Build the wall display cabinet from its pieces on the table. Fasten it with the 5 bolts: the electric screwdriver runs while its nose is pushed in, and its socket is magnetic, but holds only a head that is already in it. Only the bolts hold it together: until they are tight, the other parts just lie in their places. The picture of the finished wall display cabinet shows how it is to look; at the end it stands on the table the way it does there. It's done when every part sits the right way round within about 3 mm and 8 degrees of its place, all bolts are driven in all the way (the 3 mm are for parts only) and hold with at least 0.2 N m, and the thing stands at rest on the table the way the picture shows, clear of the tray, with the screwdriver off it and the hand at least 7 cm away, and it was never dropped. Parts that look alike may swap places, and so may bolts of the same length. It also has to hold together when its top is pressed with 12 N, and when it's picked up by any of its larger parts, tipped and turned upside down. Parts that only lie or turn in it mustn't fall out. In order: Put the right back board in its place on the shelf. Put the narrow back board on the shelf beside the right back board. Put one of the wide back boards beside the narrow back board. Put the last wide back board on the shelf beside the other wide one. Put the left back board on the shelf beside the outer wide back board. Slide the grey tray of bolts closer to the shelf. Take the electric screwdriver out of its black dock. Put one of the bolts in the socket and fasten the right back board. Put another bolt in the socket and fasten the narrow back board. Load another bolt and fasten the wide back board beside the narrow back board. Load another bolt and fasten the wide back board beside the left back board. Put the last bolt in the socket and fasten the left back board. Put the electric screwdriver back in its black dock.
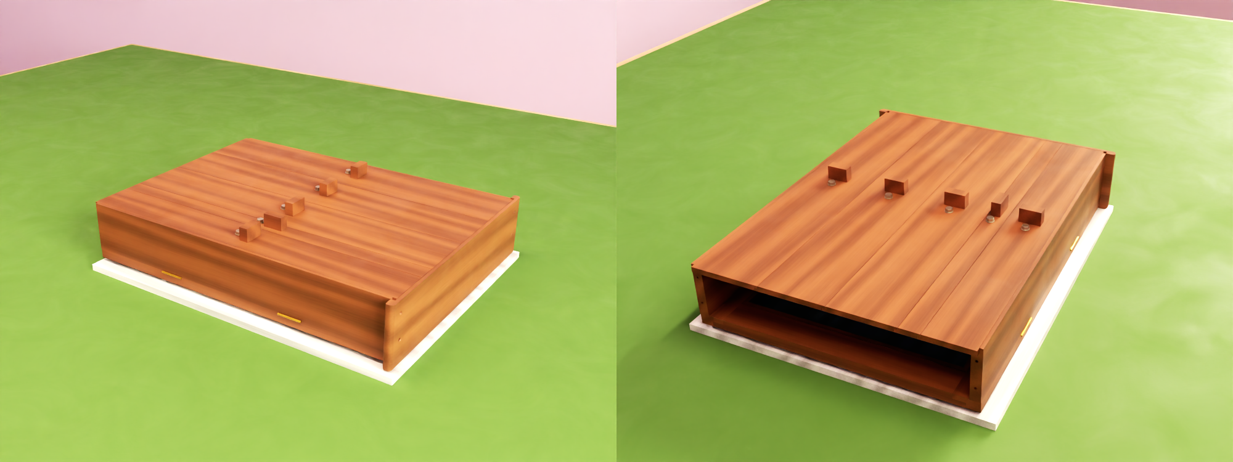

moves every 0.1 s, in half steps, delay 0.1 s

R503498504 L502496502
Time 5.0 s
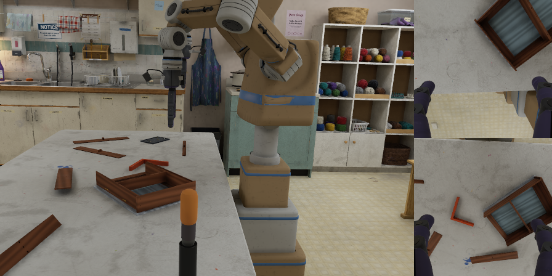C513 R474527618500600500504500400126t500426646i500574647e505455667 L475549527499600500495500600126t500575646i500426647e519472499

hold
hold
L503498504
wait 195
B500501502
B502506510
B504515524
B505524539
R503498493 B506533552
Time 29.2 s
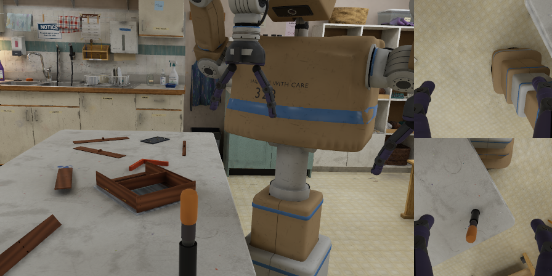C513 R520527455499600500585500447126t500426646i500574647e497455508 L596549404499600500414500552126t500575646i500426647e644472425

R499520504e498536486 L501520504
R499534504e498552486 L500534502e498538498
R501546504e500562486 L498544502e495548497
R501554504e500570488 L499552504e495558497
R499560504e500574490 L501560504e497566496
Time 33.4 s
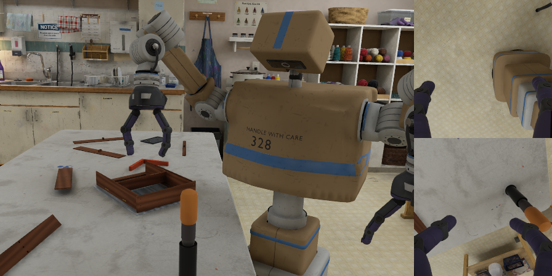C513 R462553458502597477590488458067t500458646i500542647e462488531 L596584405499600500414500552126t500575646i500426647e645508424

R400498507488494500500t500501500i500497500
R402500509488496502500t500508499i500486498e465530511
R408506506488496502500t500520496i500472493
R412522506488496502500t500522495i500471492
R430542505488496502500t500528490i500463484e457550509
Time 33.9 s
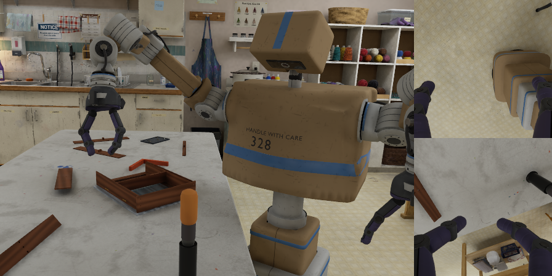C513 R436554459504594466592483464029t500475644i500520643e453495537 L596584405499600500414500552126t500575646i500426647e645508424

R448562504488496502500t500523492i500472487
R460578502488496500500t500491506i500517509
R470586503488494500500
R470594505488494500500
R465588511488496500500t500495501i500510502
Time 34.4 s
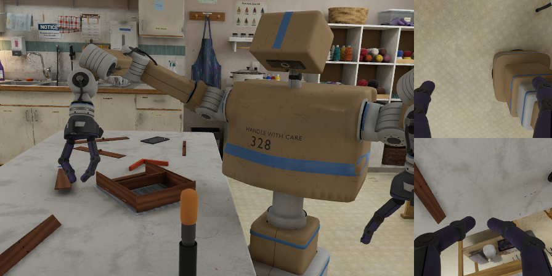C513 R424571459506591459593480470015t500482645i500513644e441509542 L596584405499600500414500552126t500575646i500426647e645508424

R457572521486496500500
R444554533486494500500
R430530545488494502500e483544531
R421516553488494502500
R420510557488496500500
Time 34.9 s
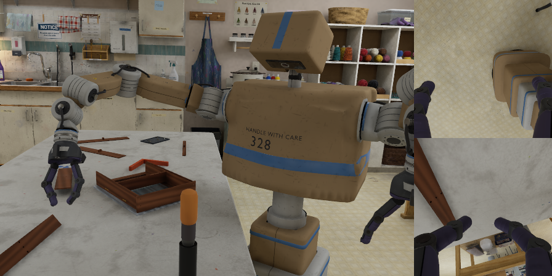C513 R408589467508585448595477478030t500477646i500523646e435523550 L596584405499600500414500552126t500575646i500426647e645508424

R424510560488496500500
R433514567488496500500
R447516565490496502500
R460516557492496501500
R474512542494498501500
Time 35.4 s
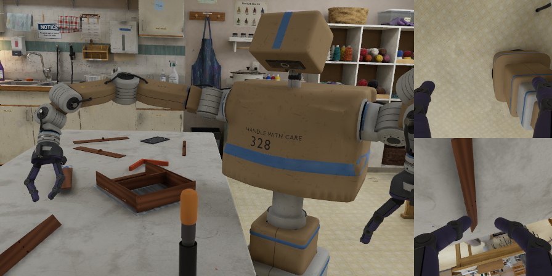C513 R391593482511580441596475484030t500477646i500523646e433529556 L596584405499600500414500552126t500575646i500426647e645508424

R491504522
hold
R504496499
R502496500500500500500
hold
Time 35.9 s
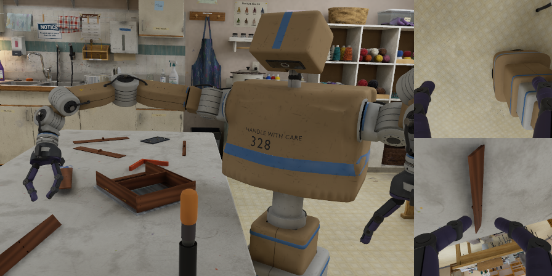C513 R388595487512578439596475486030t500477646i500523646e432531558 L596584405500600500414500552126t500575646i500426647e645508424

hold
hold
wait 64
R500514498
R495540495
R494554489
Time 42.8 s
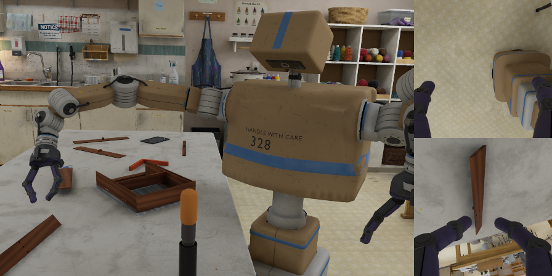C513 R387598487512578439596475486030t500477646i500523646e432532557 L596584405499600500414500552126t500575646i500426647e645508424

R498554484
R501548482
R507542479
R509534478
R505524483
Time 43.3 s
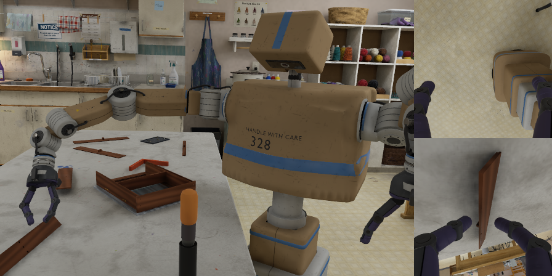C513 R386611483512578439596474486030t500477646i500523646e432541550 L596584405499600500414500552126t500575646i500426647e645508424

R506518487
R506516489
R505508493
hold
hold
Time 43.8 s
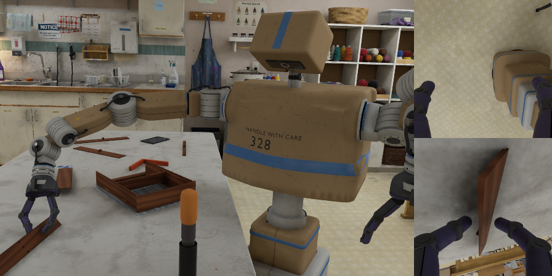C513 R387617479512578439596475486030t500477646i500523646e433545546 L596584405500600500414500552126t500575646i500426647e645508424

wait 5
Rt500501500i500499500
Rt500505500i500495500
hold
Rt500505500i500495500
Rt500505500i500495500
Rt500505500i500495500
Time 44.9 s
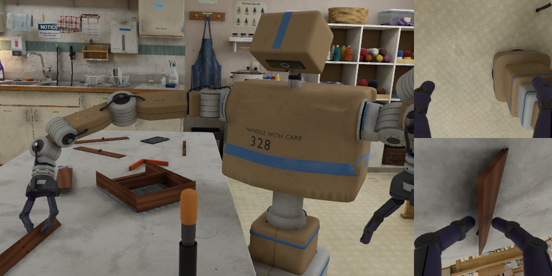C513 R387616479512578439596475486020t500482646i500519646e433545546 L596584405500600500414500552126t500575646i500426647e645508424

Rt500505500i500495500
Rt500505500i500495500
Rt500505500i500495500
Rt500505500i500495500
Rt500505500i500499500
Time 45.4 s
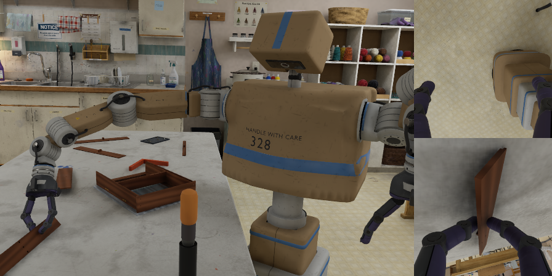C513 R387616479512578439596475486006t500490646i500512647e433545546 L596584405500600500414500552126t500575646i500426647e645508424

Rt500506497i500490496
Rt500516491i500474486
Rt500524484i500462474
Rt500525483i500461472
R502498502t500525484i500461473
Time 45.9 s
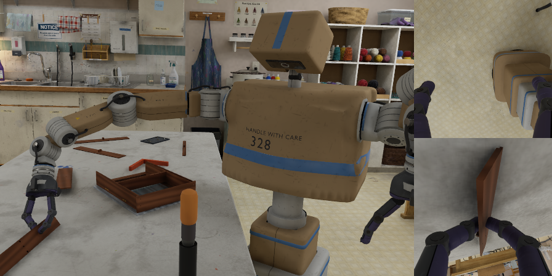C513 R387616479512578439596475486000t500493645i500510646e433545546 L596584405499600500414500552126t500575646i500426647e645508424

Rt500524485
hold
hold
hold
hold
hold
hold
hold
hold
hold
hold
hold
hold
Rt500523486
Ri500461473
hold
hold
hold
hold
hold
hold
hold
hold
hold
hold
hold
hold
hold
hold
hold
hold
hold
hold
hold
hold
hold
hold
Ri500461472
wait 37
Rt500522487
hold
hold
hold
hold
hold
hold
hold
hold
R502494502 L500496502500496500500t500499501i500502501
R502484502 L495492505503488504500t500493503i500511504e494492503
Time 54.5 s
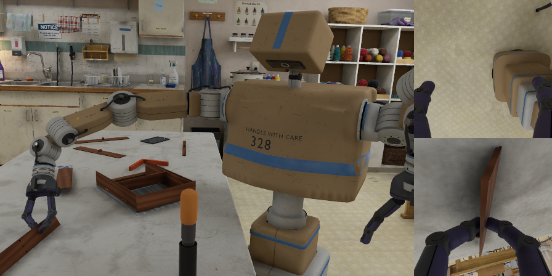C513 R387616479512578439596474486000t500494644i500509645e433545546 L596584405499600500414500552126t500575646i500426647e645508424

R502470502t500523486 L489488506505476507500t500485505i500523506e493484507
R505454503 L481484509509460509500t500475505i500539505e493480509
R509448503500498500500 L476480512512450510500t500477503i500536502e493482507
R514450500 L474480514512448510500t500477500i500535497
R521454493 L474480514514448512500t500487498i500518496
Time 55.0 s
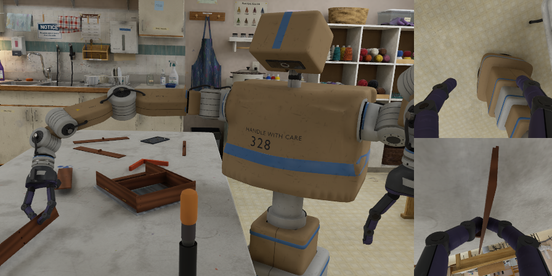C513 R388609479512578439596475486000t500494644i500509645e432540548 L591581406493600505404492526073t500551652i500461653e644504426

R531460489498496502500 L474480514516448512500t500519494i500469495
R543466487499490506500 L474480514518448509500t500517495i500472496
R557470487498484510500 L474480514517448507500t500509496i500478496e498500500
R565470486496478515500 L474480514519448507500t500493498i500495497e501494504
R563466490497472519500 L474480514519450507500t500491499i500503499
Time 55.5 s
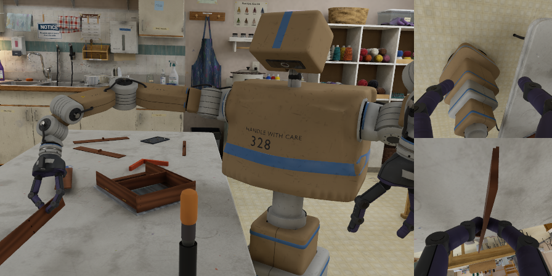C513 R397599476512578439598479493000t500494644i500509645e432533556 L582576409481597513404484477087t500555647i500451647e645505426

R566462494495468523500 L474480512521448507500t500492500i500508500
R567458500496464525500 L473480510523448507500t500484499i500524498
R568452506496464525500 L471478511525450504500t500481498i500528496
R570446507494462525500 L472478512527452504500t500473494i500538489
R570444507494462525500 L472480514527452504500t500481494i500525491
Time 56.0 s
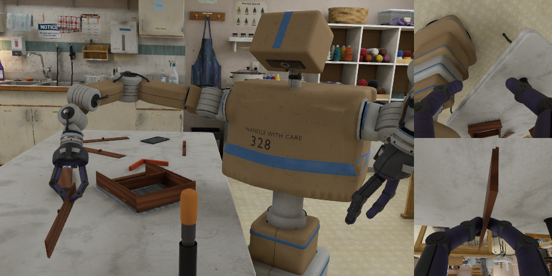C513 R414590475513579440598500521000t500494644i500508645e433529566 L574570412469593520425489434048t500535645i500470645e646507425

R566446508495462523500 L472482512527452502500t500486493i500518492
R564448508495462523500 L472480512529454502500t500493494i500508491
R564448510496464525500 L472480512531454501500t500500495i500496494e497510494
R566444510496464525500 L474478514532454499500t500506496i500485497
R566444510496462525500 L474478514534454499500t500510496i500480499
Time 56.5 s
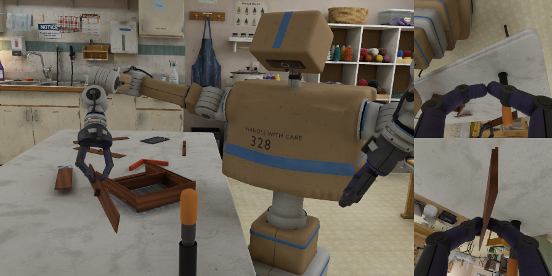C513 R432577477514579441582524551000t500494644i500508645e435525572 L566565415458586528460510409000t500513635i500497631e647510423

R564446508496462525500 L476480512534456499500t500513502i500488499
R560446509496462525500 L473482510534458499500t500515507i500501497
R558450507495464523500 L474480512536458498500t500503505i500515492
R560456497495464523500 L472480514538460498500t500487498i500522486
R563462486496462525500 L472480514538460496500t500482494i500519488
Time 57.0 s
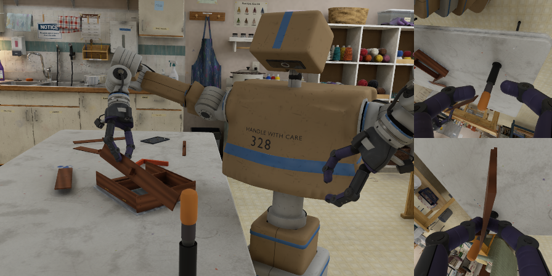C513 R448563480515580442553543573000t500494644i500508645e436520573 L558560417447578535499540408028t500531639i500486628e646515421

R564468472496462525500 L472480512538462496500t500512502i500488507
R565474464496464525500 L472482514540462496500t500507498i500479512
R565480460496464525500 L472482512542464496500t500503495
R564480456494462525500 L474480512543464493500
R564480454494464525500e523458442 L474480512543466493500t500496496
